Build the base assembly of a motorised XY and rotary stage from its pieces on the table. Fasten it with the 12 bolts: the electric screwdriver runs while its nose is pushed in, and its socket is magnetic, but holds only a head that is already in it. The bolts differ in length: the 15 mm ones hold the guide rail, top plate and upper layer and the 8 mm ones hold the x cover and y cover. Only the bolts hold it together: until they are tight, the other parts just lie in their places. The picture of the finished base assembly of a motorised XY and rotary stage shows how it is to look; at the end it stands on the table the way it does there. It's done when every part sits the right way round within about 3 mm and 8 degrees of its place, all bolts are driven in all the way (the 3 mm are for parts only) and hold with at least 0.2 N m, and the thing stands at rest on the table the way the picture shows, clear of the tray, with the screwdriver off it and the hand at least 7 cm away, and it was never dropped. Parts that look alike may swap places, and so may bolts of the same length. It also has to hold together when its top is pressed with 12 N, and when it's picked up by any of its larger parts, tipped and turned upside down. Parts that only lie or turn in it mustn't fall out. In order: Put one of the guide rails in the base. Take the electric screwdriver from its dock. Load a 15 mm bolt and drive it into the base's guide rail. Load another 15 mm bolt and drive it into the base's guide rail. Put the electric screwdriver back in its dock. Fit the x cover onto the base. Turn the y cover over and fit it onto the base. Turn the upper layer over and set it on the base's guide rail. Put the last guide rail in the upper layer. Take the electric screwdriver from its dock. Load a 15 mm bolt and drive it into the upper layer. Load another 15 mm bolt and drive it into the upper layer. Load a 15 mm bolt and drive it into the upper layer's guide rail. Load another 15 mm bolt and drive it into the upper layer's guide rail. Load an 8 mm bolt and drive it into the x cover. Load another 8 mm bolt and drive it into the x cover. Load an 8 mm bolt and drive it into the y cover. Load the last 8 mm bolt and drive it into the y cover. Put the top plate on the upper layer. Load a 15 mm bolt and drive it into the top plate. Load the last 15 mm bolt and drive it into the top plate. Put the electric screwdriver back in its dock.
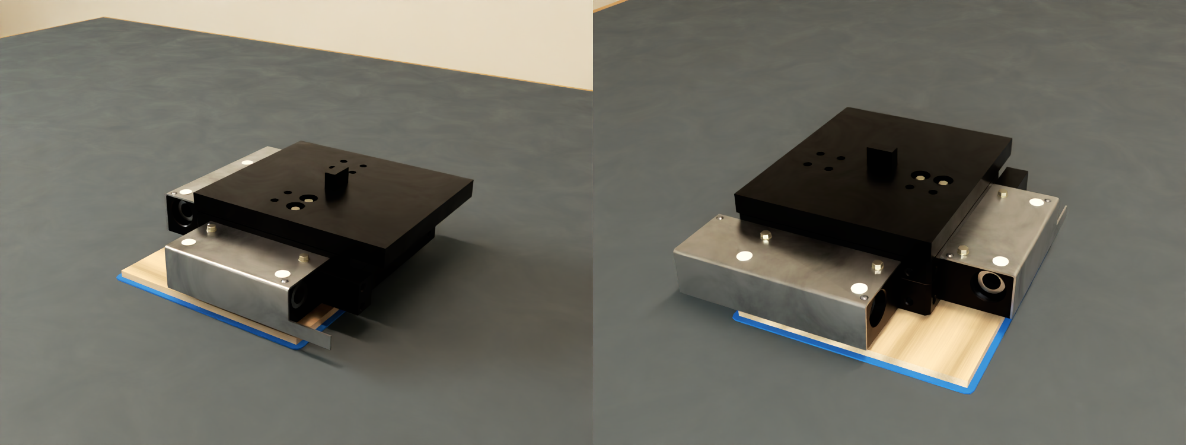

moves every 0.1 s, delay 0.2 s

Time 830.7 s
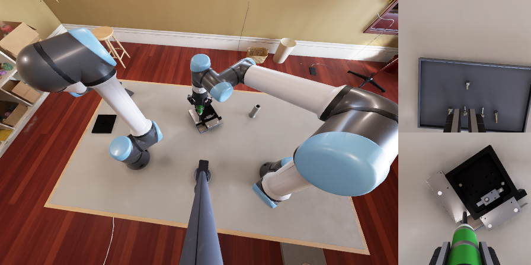C565 R502661362500600502599500488031 L350702419500600500543499590008

hold
hold
hold
hold
hold
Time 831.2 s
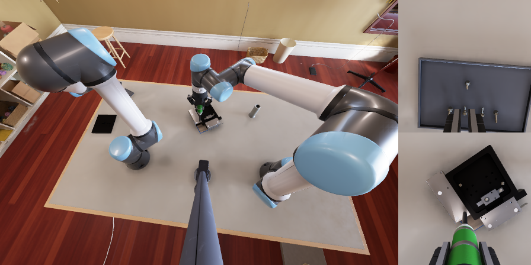C565 R502661362500600502599500488031 L350702419500600500543499590008

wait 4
R500505500 L501500500500501500492
R500502500 L505501497500505500500
R500499501 L511502494500509500500
R501493501 L514503492500512500500
R501487501 L514504491500513500500
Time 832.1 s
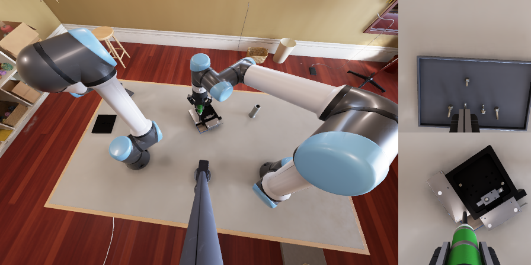C565 R502661362500600502599500488031 L352702418500600500548500588000

R500477500 L509507494500508500500
R499472500 L504509498500503500500
R500476500 L500508500
R500483500 L498507501
R500491500 L498505502
